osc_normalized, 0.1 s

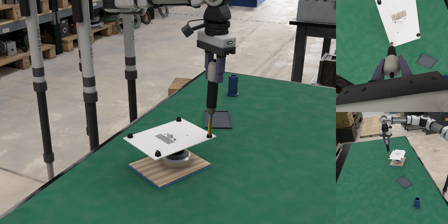R 741 -386 284, -1 -1 -100, -87 50 0, 35. Base. Camera 1157 -1436 670, -43 81 -40, 88 47 -1

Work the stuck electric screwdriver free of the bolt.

[0.000, 0.000, 0.000, 0.000, 0.000, 0.000, 0.55, 0.000, 0.000, 0.000]
